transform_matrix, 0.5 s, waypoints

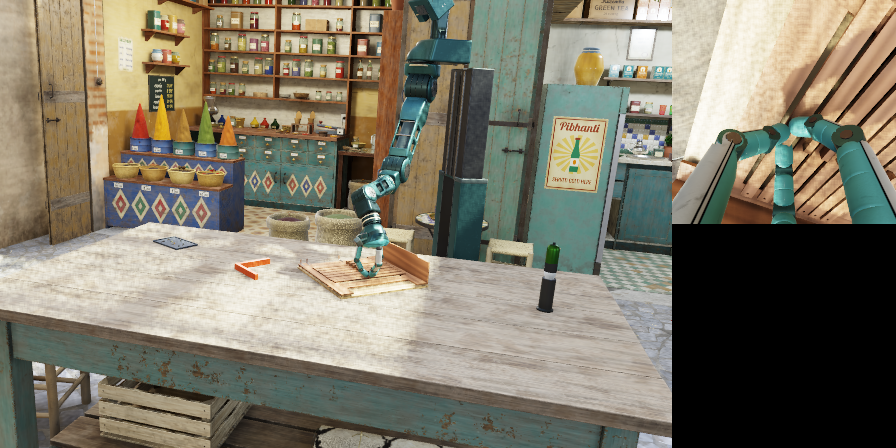R 336 420 35, -2 1 -100, 27 -96 -1, 7, tips 0 -3 150, 13 7 151, -16 9 152. Base. Camera 796 2104 605, -19 -95 -23, -98 18 5
matrix: 0.963 0.267 -0.015 0.336 0.268 -0.964 0.007 0.420 -0.012 -0.011 -1.000 0.035; gripper: 0.007; thumb: 0.000 -0.003 0.150; index: 0.013 0.007 0.151; middle: -0.016 0.009 0.152
base: 0.000 0.000 0.000

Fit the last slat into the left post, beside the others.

matrix: 0.963 0.268 -0.015 0.338 0.268 -0.963 0.008 0.419 -0.012 -0.012 -1.000 0.035; gripper: 0.000; thumb: 0.000 -0.001 0.149; index: -0.002 0.002 0.144; middle: -0.001 0.003 0.145
